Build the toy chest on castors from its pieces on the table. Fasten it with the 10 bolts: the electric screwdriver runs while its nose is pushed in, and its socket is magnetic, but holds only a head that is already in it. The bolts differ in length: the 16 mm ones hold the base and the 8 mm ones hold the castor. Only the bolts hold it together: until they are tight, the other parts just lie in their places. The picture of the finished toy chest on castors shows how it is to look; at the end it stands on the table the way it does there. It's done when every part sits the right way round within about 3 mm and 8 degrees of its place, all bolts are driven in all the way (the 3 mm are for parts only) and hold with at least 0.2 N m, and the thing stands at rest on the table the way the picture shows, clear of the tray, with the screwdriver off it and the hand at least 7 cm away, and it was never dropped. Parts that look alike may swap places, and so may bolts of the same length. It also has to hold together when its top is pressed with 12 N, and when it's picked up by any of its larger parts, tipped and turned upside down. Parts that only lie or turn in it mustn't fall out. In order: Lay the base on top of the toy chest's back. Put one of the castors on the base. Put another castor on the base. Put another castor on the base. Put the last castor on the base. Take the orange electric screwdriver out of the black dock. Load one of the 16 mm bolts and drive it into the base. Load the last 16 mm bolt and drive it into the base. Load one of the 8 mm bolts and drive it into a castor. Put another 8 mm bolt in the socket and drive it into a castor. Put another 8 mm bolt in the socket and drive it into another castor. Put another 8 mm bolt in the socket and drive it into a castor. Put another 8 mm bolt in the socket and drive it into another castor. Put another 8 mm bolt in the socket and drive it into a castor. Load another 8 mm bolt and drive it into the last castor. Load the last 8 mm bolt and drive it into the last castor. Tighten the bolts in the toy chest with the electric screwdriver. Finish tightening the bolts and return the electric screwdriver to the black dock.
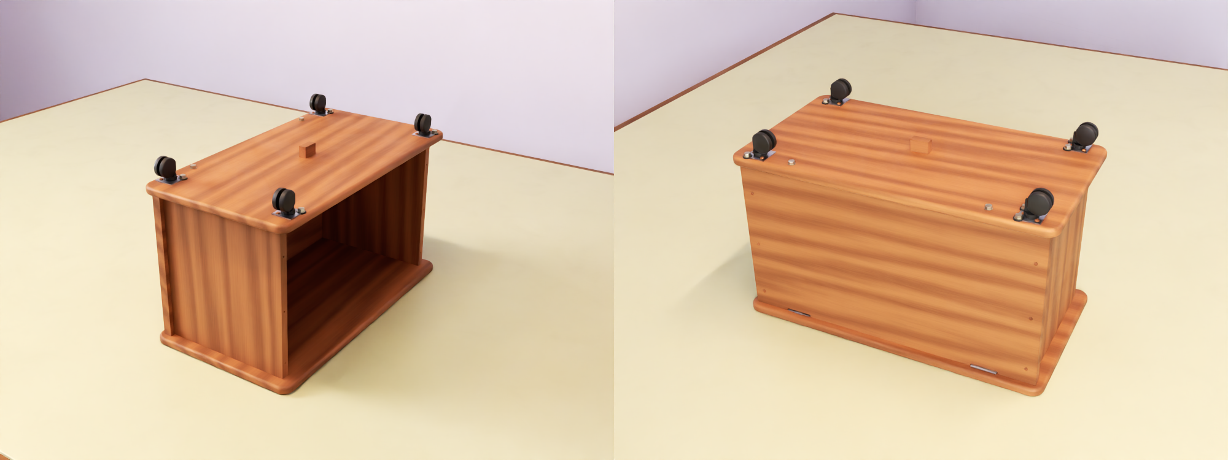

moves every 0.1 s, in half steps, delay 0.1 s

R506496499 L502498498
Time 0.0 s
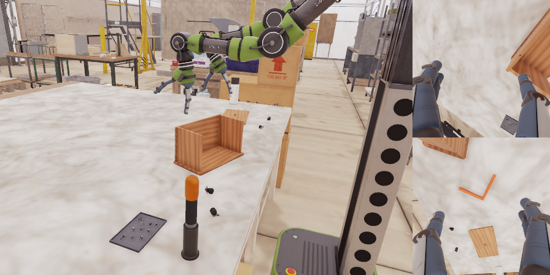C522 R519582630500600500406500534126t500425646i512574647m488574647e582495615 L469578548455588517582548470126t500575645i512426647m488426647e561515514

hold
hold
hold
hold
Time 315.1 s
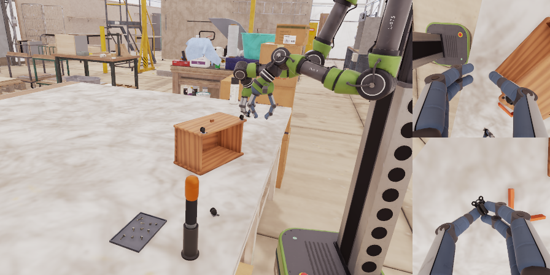C522 R561612636499600491422494438001t500491646i512513647m488506645e629539605 L562589544505600493401506516026t500522645i512479646m488479647e641543488

R422446409498436500500
R416442408498436500500
R414438408498434500500
R414438406498434500500
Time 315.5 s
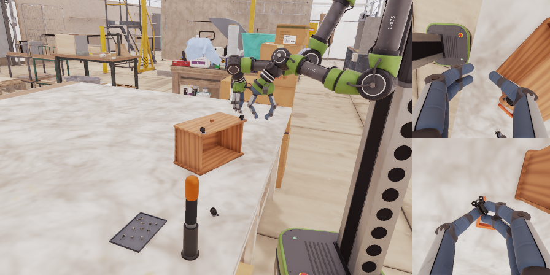C522 R546603621503599491451493413001t500491646i512513647m488506645e621537601 L562589544505600493401506516026t500522645i512479646m488479647e641543487

R416440406498434500500m500500501
R418442407498436500500
R418444409498436500500
R422446409498436500500m500499499
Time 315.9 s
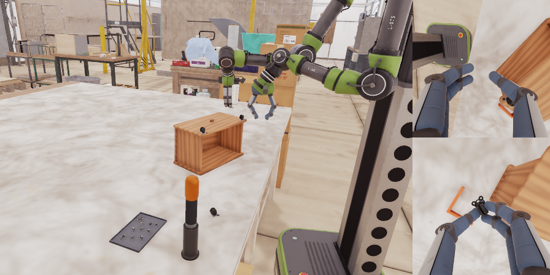C522 R531593605508599492488493401001t500491646i512513647m488506646e611532596 L562589543505600493401506516026t500522645i512479646m488479647e641543487

R431456417498440500500
R451486439498456500500
R472514464498474500500
R491526486
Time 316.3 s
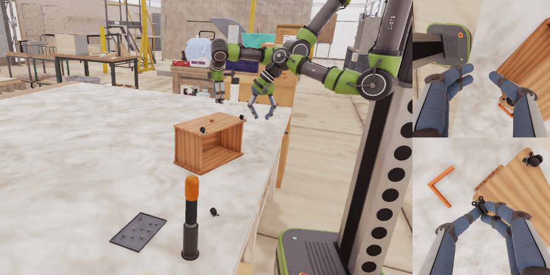C522 R519586591511599494523492403001t500491646i512513647m488506645e602527590 L562589543505600493401506516026t500522645i512479646m488479647e642543487

R498520498
hold
R504502503500500502500
hold
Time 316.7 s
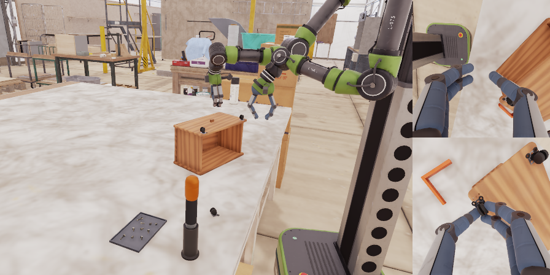C522 R517590590512599494527491404001t500491646i512513647m488505645e601526589 L562589543505600493401506516026t500522645i512479646m488479647e642543487

hold
hold
hold
hold
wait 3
